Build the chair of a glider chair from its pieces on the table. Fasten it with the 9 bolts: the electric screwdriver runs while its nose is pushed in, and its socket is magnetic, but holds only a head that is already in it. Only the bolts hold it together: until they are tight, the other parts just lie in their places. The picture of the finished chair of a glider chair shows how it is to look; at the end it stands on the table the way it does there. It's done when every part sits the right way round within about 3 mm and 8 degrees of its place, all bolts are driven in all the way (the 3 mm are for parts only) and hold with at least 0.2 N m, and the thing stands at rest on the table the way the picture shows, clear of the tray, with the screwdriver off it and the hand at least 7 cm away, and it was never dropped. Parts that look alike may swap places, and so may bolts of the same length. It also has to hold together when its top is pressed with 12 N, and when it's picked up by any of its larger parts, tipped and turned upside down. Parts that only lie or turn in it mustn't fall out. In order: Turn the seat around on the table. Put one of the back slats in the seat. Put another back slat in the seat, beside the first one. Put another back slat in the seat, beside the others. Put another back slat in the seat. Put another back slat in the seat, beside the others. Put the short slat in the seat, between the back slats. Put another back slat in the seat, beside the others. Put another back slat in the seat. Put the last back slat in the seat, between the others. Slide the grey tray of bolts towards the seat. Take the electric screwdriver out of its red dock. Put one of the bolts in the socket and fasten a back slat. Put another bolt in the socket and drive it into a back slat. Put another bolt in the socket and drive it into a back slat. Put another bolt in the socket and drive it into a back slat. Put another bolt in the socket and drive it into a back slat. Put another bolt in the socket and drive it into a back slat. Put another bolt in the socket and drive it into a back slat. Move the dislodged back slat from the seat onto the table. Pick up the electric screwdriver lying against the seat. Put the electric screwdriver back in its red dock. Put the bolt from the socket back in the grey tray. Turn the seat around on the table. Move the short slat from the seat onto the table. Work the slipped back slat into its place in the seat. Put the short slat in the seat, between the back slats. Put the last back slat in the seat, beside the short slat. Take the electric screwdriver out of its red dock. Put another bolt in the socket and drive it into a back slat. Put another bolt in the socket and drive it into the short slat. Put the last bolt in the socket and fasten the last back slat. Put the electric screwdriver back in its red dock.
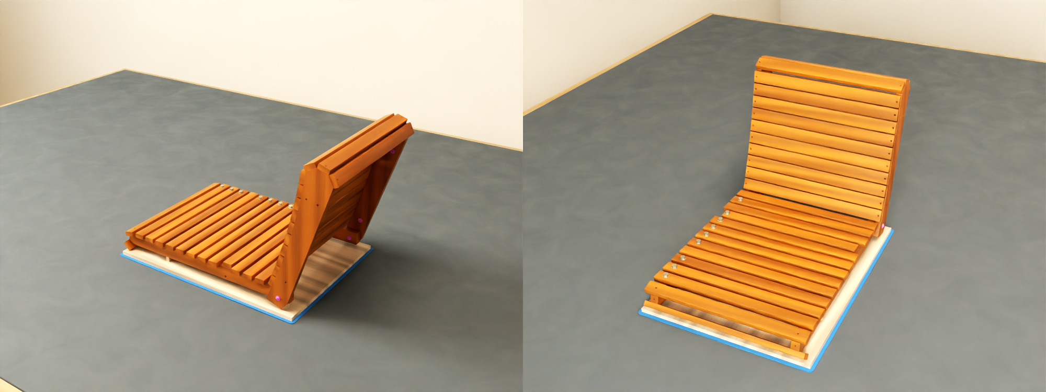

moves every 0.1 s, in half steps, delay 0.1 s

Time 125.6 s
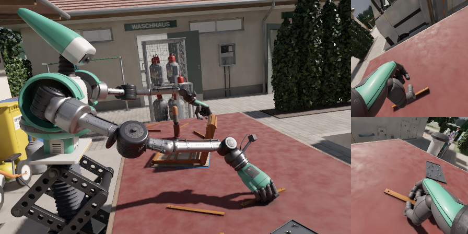C513 R572622434535592516543500410002t518533607i518557608m507544571r490540563l479539557e463558431 L539592603504599490406500465005t517468606i518438608m506457574r490460566l478461559e429540607

Rm500500497r500500497l500500498
Rm500500497r500501497l500500498
Rm500500497
Rm500500497
Rr499501499l500501499
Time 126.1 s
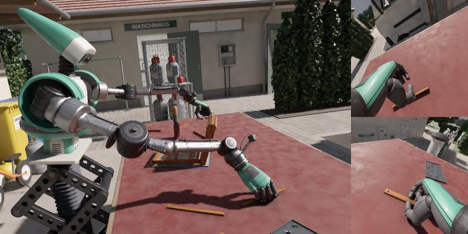C513 R572622434535592516543500410002t518533607i519557608m507544566r491541559l479540554e463558431 L539592603504599490406500465005t517468606i518438608m506457574r490460566l478461559e429540607

hold
Rr499501499
Rr500501499l500501499
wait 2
R500494500 L499498497498500499500
R500480500 L499492490492500497500
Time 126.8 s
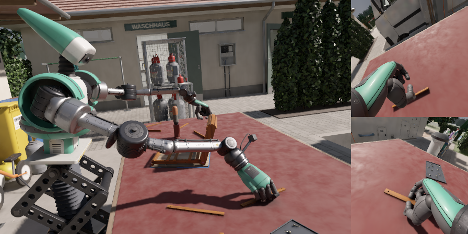C513 R572621434535592516543500410002t518533607i519557608m507544565r490542557l478541552e463558431 L539592603504599490406500465005t517468606i518438608m506457574r490460566l478461559e429540607

R498462503 L498484482486500496500
R493444510506496499500 L496476473480500494500
R483432522513492494500 L496472466473502494500
R474426536524486489500 L494468458465502491500
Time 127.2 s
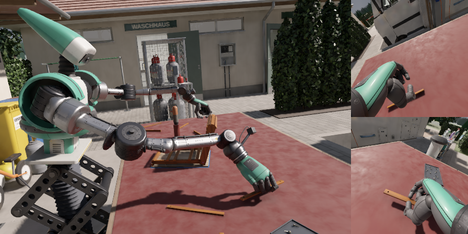C513 R571613436535592518544501410002t518533607i519557608m507544565r490542557l478541552e462558427 L539589599507598480406499465005t517468606i518438608m506457574r490460566l478461559e428540608

R464426551530480486500 L494464451462502489500
R459428559536476485500 L493460445457500489500
R456430564538474482500e457510434 L493456441454502487500t500504500i499496499
R456434567541474481500 L494458439451502487500t500505501i499495500
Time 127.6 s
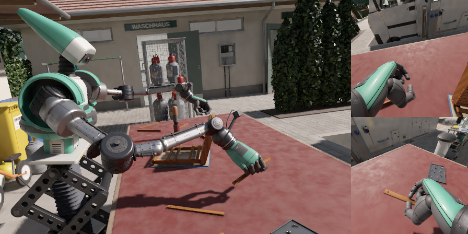C513 R564598447540582541556514418002t518534607i519557608m507544565r490542557l478541552e454562413 L538581588513588454406497467005t517468606i518438608m506457574r490460566l478461559e424541610

R457434570541474481500 L494458439451502487500t500505500
R457436570541474481500 L496458437451502487500i500498500
R457436570541474481500 L496458437451502487500t500501500
R458436568543474482500 L494460436453502488500e487520501
